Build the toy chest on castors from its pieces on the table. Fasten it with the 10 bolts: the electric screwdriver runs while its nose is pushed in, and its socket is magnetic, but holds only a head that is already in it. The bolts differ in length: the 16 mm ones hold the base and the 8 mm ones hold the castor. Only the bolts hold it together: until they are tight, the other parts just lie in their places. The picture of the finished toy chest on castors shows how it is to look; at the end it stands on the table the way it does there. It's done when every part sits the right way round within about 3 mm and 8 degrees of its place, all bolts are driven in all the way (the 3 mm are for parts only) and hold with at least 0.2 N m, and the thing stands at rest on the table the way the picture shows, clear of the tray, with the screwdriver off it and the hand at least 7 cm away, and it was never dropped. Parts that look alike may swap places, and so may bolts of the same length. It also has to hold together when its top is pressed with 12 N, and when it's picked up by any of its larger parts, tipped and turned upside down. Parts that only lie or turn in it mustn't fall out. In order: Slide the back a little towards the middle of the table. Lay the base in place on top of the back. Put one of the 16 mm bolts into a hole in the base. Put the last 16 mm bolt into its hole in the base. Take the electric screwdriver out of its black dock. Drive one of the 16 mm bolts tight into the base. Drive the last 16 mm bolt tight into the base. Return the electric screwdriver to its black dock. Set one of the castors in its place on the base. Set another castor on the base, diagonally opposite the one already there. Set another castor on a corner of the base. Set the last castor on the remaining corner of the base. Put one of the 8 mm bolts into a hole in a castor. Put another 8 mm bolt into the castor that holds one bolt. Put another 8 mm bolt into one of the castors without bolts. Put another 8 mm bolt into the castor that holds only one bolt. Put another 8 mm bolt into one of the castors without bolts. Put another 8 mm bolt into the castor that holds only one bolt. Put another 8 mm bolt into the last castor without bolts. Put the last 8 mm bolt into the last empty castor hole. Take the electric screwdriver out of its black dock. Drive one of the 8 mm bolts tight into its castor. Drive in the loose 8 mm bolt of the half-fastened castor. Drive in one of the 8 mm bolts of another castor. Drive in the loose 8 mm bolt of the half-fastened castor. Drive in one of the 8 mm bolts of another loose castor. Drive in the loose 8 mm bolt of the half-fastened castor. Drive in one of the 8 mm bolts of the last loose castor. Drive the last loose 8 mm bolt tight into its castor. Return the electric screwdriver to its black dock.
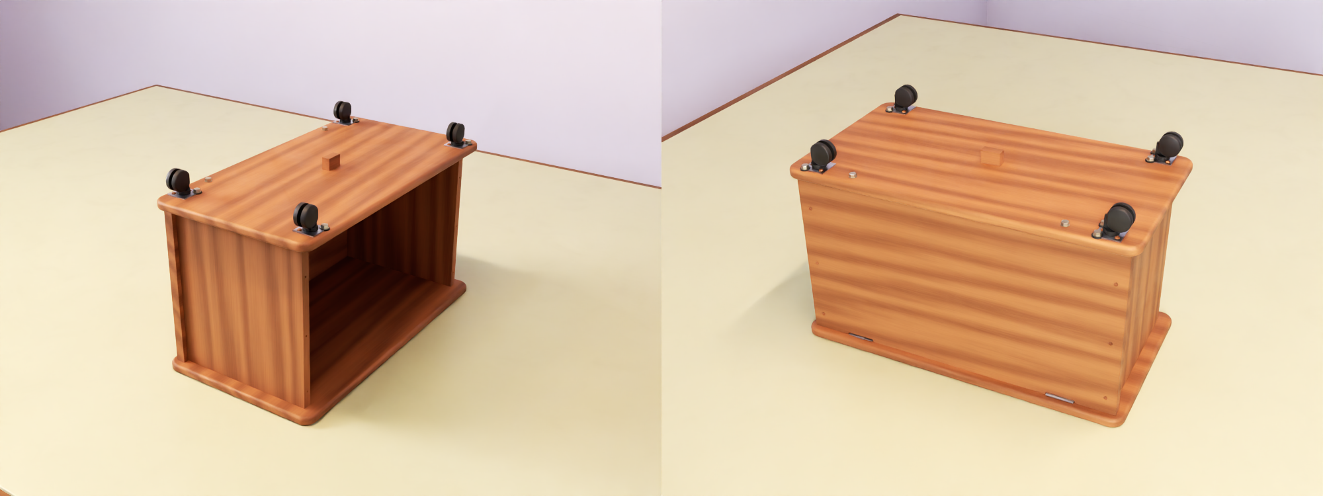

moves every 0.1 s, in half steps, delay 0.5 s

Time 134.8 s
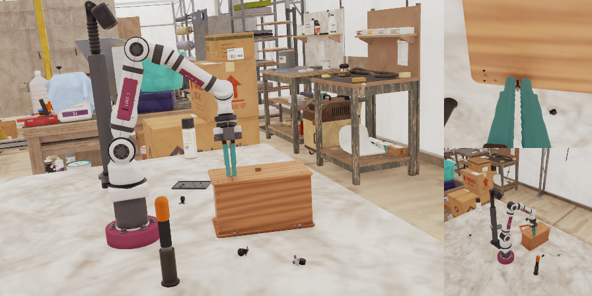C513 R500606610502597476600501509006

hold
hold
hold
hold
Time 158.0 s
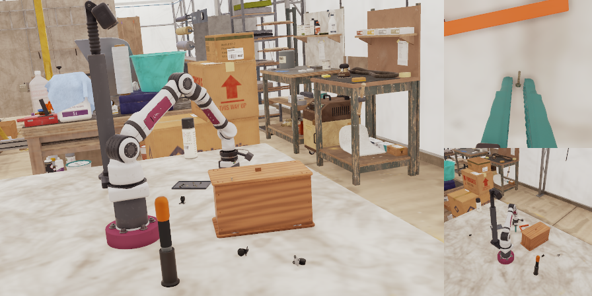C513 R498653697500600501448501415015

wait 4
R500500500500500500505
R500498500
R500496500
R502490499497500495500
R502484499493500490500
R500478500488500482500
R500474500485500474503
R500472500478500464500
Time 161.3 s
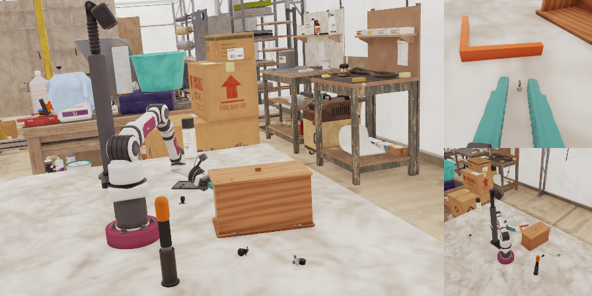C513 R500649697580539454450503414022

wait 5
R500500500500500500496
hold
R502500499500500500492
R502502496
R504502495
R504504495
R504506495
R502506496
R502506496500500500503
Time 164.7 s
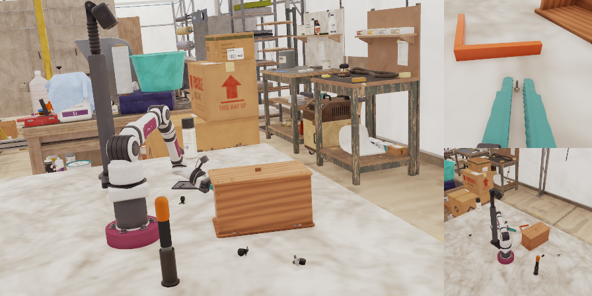C513 R501650696580538454449503414012

hold
hold
hold
hold
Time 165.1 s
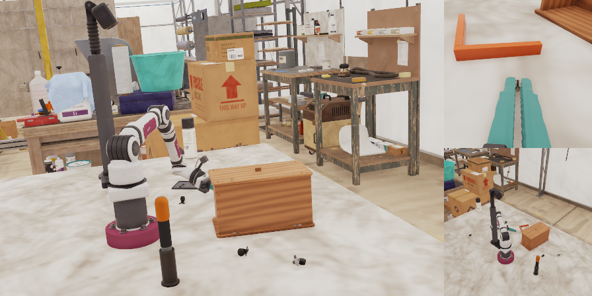C513 R500650696581538455450503413006

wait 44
R503500501
R503496501
R502488499501502502500
R502476496504504499500
R506464494508510494500
R511454488513518491500
R518444483521526488500
R525436476528534484500
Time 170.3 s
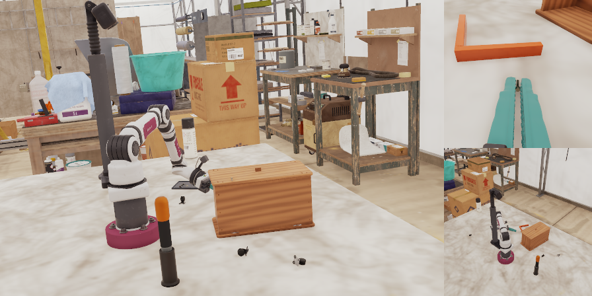C513 R501650696581538455450503413006

R530432473534540479500
R532432469538544477500
R533434466536546475500
R533440466535548474500
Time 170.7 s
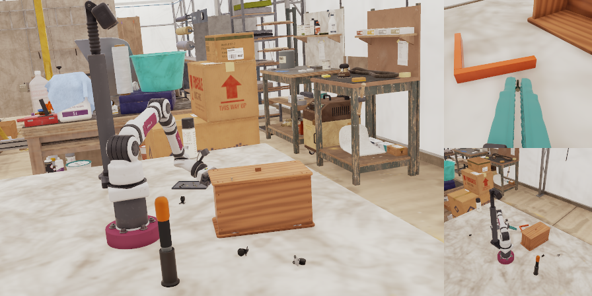C513 R502642694578539451443511419006

R534444468534548472500
R533448466533548470500
R530450465531548472500
R529452464531550472500
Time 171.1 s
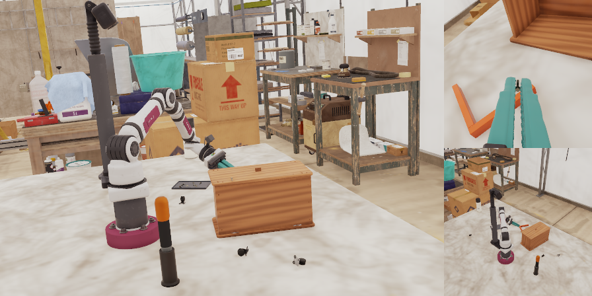C513 R508628688567543440426538444006

R529456464530550470500
R529460461528550469500
R529464461528550469500
R529468461526550470500
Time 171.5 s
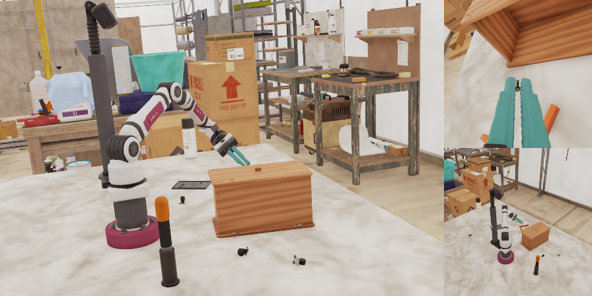C513 R515617681554548431424563484006

R528470462525550469500
R526472460523550470500
R527476458522552468500
R525480459520552469500
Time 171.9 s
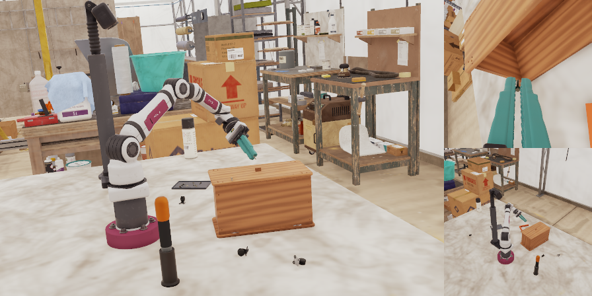C513 R520609674540554426437575520006

R524482457520552469500
R521484457520552469500
R521484457519554468500
R521486457518554469500
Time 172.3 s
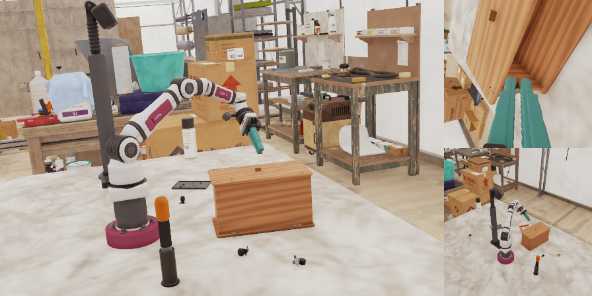C513 R527602665523562425473578556006

R521490457517556472500
R520492455515556473500
R520494455514556471500
R520494455514554471500
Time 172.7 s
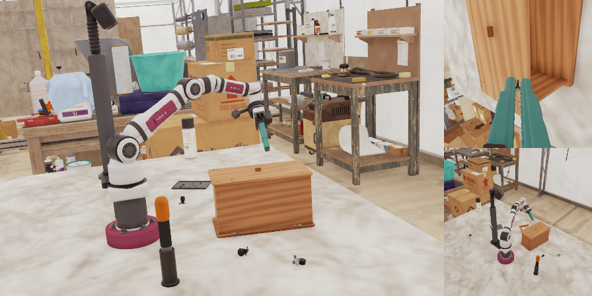C513 R532598656510570429514569570006

R520496455514556471500
R519496453513556472500
R518496452514556474500
R517496450514558474500
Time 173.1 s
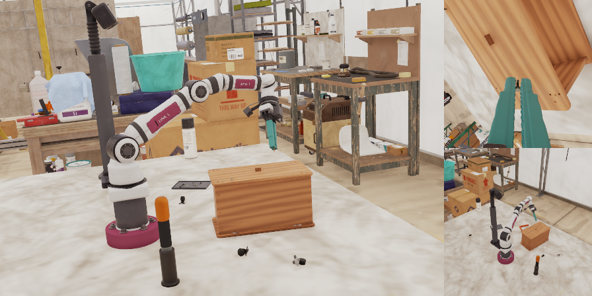C513 R536596647498578437555554564006

R517498450512558475500
R518500452512558475500
R516502453512558475500
R515502451512556478500
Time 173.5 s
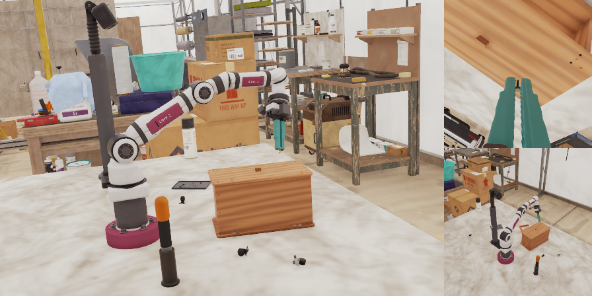C513 R540595637491585448586534539006

R515506454511552481500
R512512461509544482500
R508516468507536486500
R505518479505526489500
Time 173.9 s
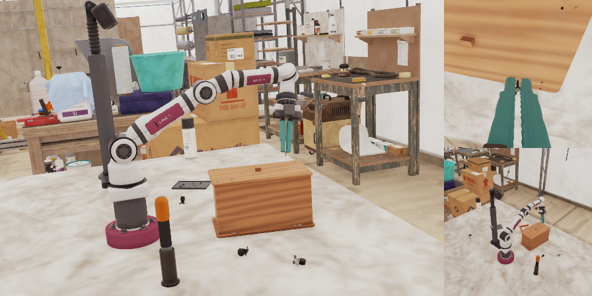C513 R543595627487591461599514501006

R504518488502514496500
R501514494501506497500
R502508499
hold
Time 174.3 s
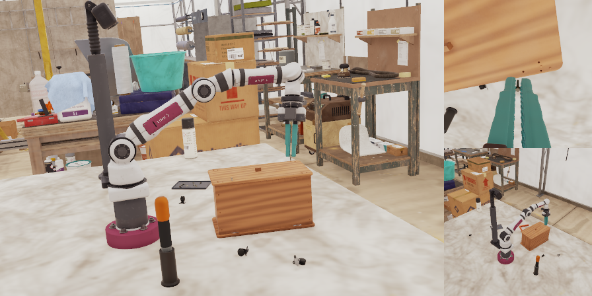C513 R546597618488595473594502467006

R500502500
hold
hold
hold
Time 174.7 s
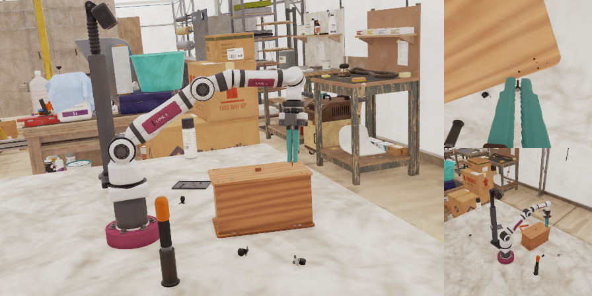C513 R546601615489596475591499458006

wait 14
R500502500
R500504500501500502500
R502508499
R501510497
R501512497
R499514498
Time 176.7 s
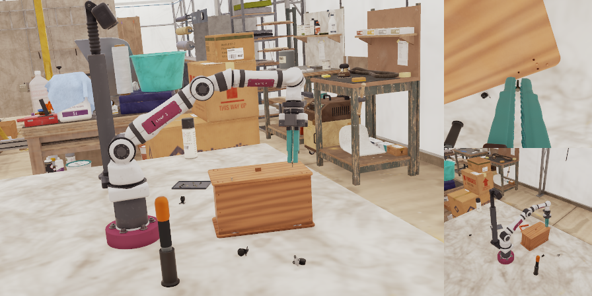C513 R546601615489596475591499458006

R500512500
R500510500
R501508502
R503508501502500499500
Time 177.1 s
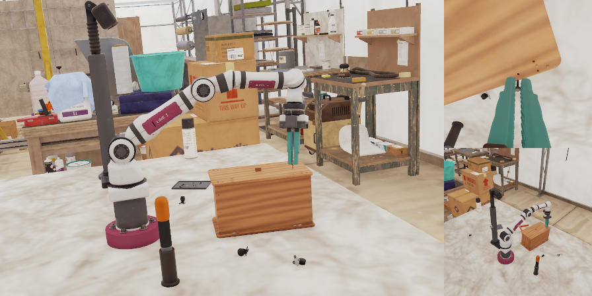C513 R546602615489596476591500458006

R500506500
R499504498
R500502500
hold
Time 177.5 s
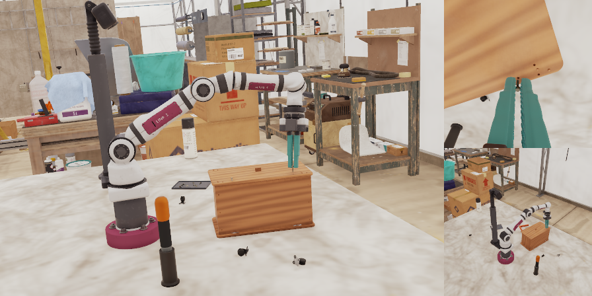C513 R546605615489596476591500458006

hold
hold
hold
hold
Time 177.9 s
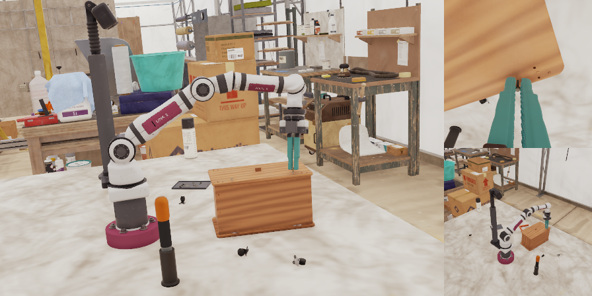C513 R546606615489597477591500458006

hold
hold
hold
hold
R500504500
hold
R500506500
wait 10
R500504500
R500502500
R500502500498500501500
R499500498497500502500
R501502497497500502500
hold
R500504500
hold
R500502500
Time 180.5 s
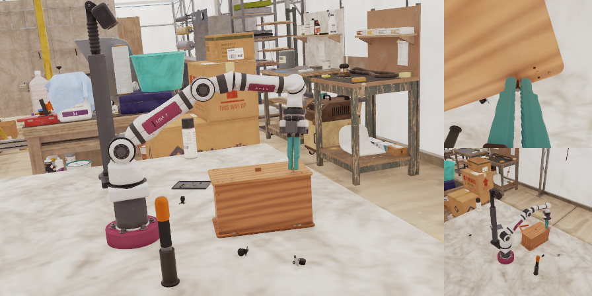C513 R546606615489596476591500458006

hold
hold
hold
hold
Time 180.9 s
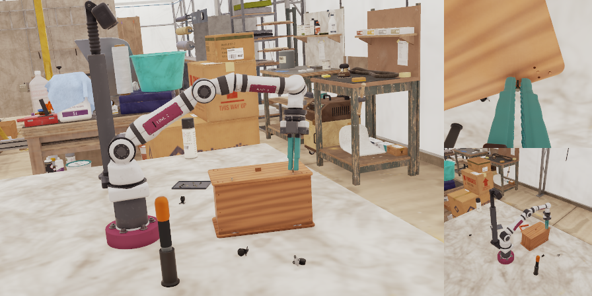C513 R546607615488596475591501458006

hold
hold
R500502500
R500504500
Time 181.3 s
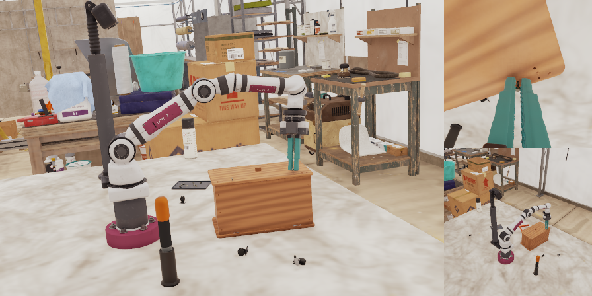C513 R546607615488596475591500458006

R500508500
R500508500
R500506500
R500504500500500500514
R500502500500500500505
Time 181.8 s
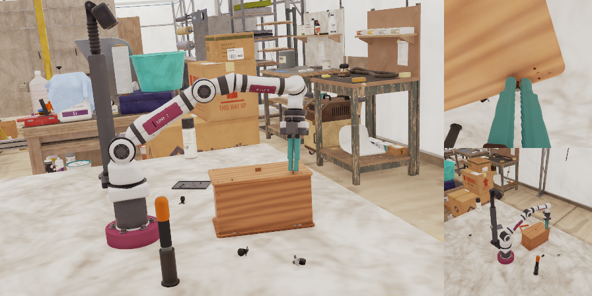C513 R546607615488596475591500458006

hold
hold
hold
hold
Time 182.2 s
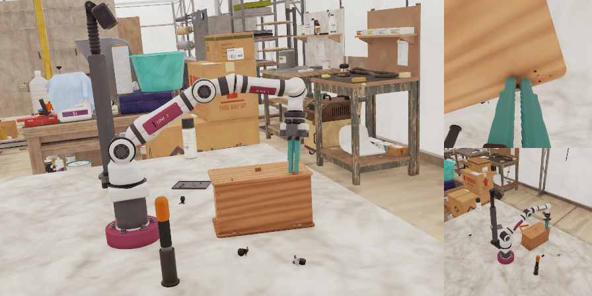C513 R546609615488596475591500458006

hold
hold
hold
hold
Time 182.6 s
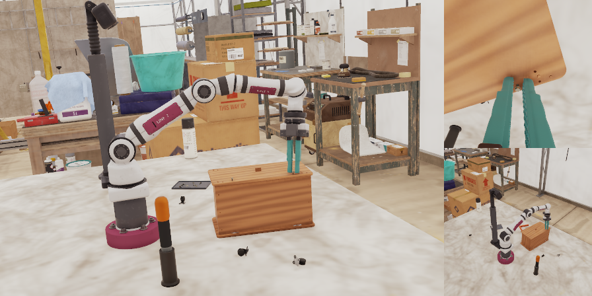C513 R546609615488596474591500458011

hold
hold
hold
hold
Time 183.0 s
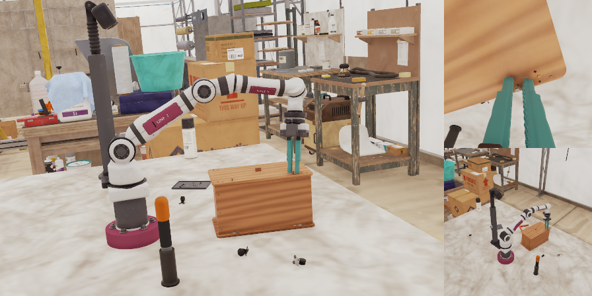C513 R546609615488596474591500458011

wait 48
R500498500
R500492500
R501484502
R501474502
R497468499501498502500
R492468496501494504504
R481472486502486511500
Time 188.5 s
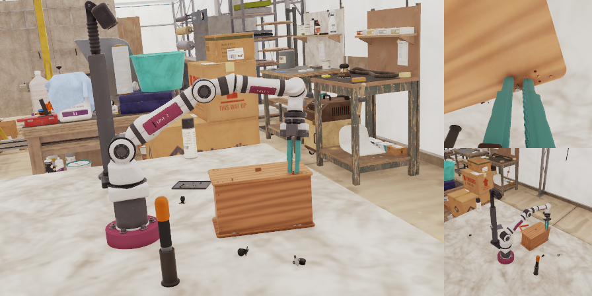C513 R546608615488596474591500458011

R468480474504478517508
R453492459505468525500
R443502447508460530506
R433512439513452537500
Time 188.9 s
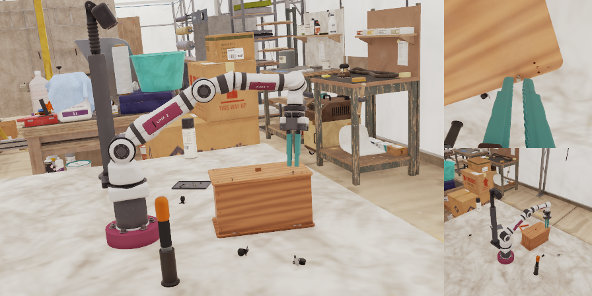C513 R546603615488596475591501459011

R426518434515450540507
R423522429518448541500
R422522427521450542506
R422520427522450540500
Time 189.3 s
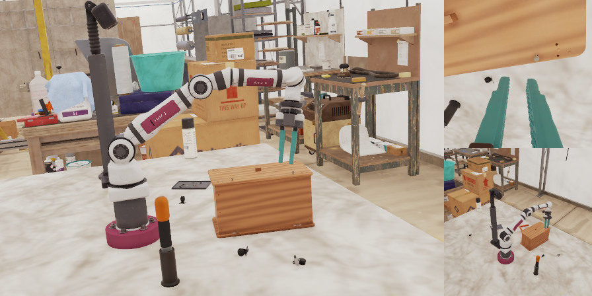C513 R539600608479595475596515477026

R421520430525452541506
R421520430528452541500
R424520430530454540505
R427518431532456541500
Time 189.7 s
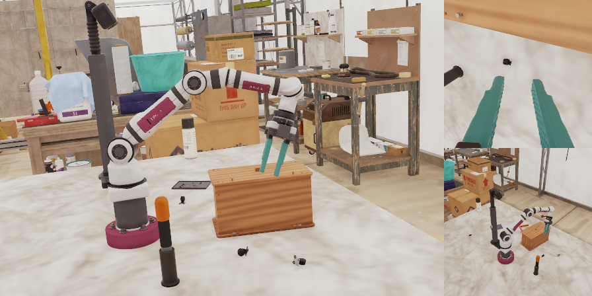C513 R524603595463590476590541515039

R427518431534458540500
R425518432538458539500
R425516432540460538500
R425516432541462540500
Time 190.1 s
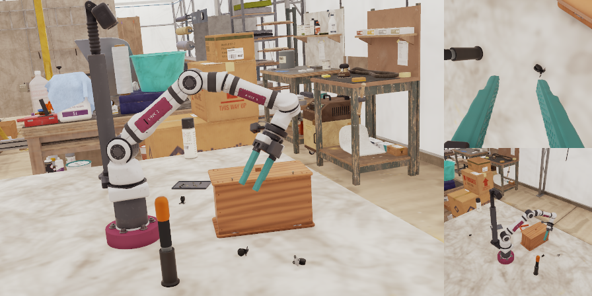C513 R510607582449583477569556547045

R424516430543464539505
R423514429545466538500
R424516433542470534500
R430518443539476529497
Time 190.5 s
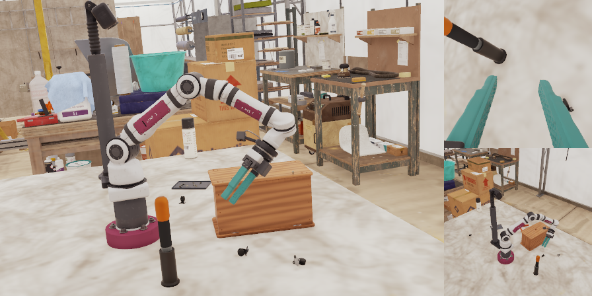C513 R494611569434572479534554577050

R437518453531480525500
R447516464522486519500
R459514475514490510500
R471512486508496504500
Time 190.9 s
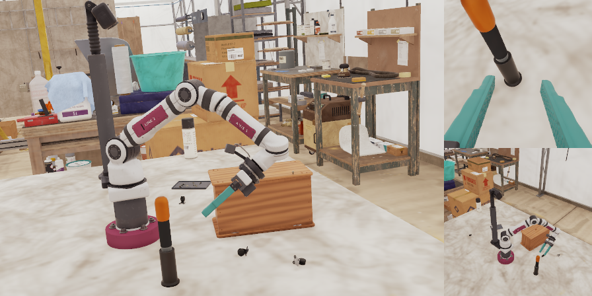C513 R476614553420558481497527596055

R484510494
hold
hold
hold
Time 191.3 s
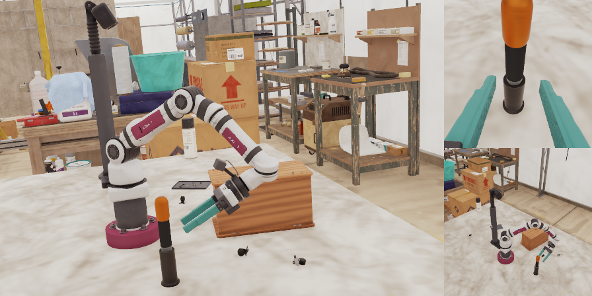C513 R464617544414548483483505598052

hold
hold
hold
hold
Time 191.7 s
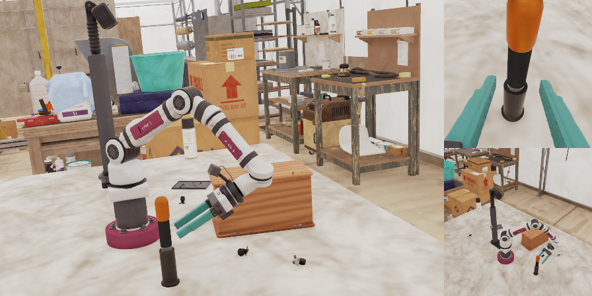C513 R461619543414548483482502598052

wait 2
R497500499
R494502499500500500503
R491506497
R486508497500500500495
R482510495
R478512496500500500494
R475514495
R473514496
R475512495
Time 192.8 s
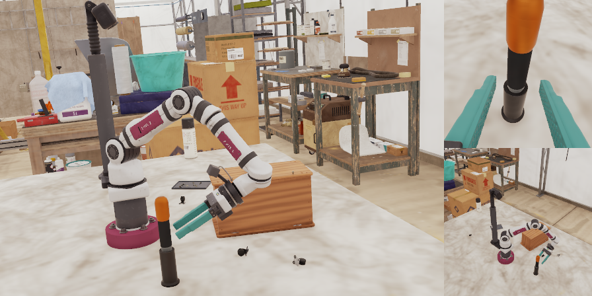C513 R460619543414548483482503598054

R481510496500498500497
R486508497
R490506499500500500500
R494502499
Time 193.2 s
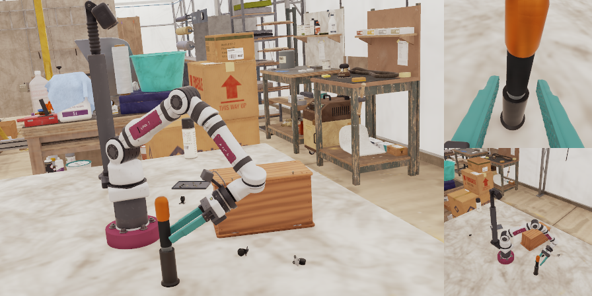C513 R455622542414548483482503598045

R497500499
hold
R500500500500500500460
R500500500500500500460
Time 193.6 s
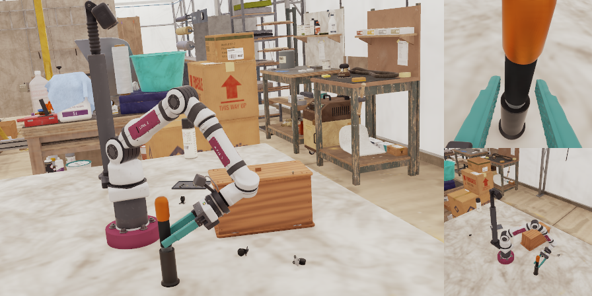C513 R451624541414548482481502598042

R500500500500500500460
R501500502500500500470
hold
hold
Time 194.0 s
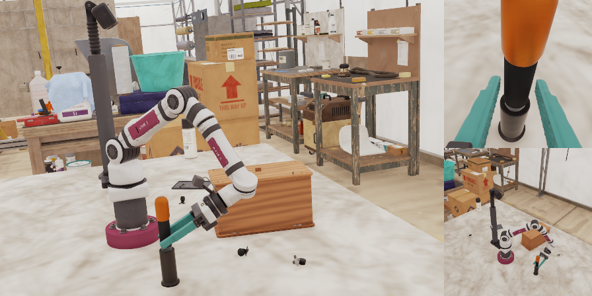C513 R450624541414548483481502598042

hold
hold
hold
hold
hold
